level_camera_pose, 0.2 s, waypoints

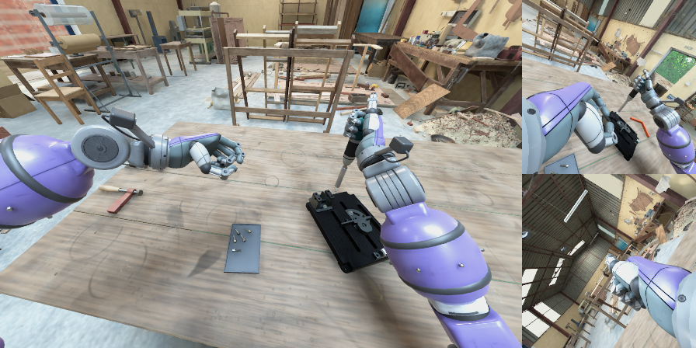R 192 175 422, -64 -13 76, 77 -12 62, 0, tips 54 100 78, 22 35 61, 5 32 59, -12 29 55. L -41 230 272, 84 44 -32, -35 -2 -94, 5, tips 17 -33 106, 18 -61 108, 6 -44 74, -10 -40 66. Base. Head 10 42. Camera 515, 0 67 74, 100 0 0
R548544355436487576577488562000t500500500i500500500m500500500r500500500 L490557318584544468465498406005t500500500i500500500m500500500r500500500 B500500500 E500500

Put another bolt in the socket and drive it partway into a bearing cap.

R548548355437487576577488562000i500502498m500505497r500503497 L490557318580553471467499406004
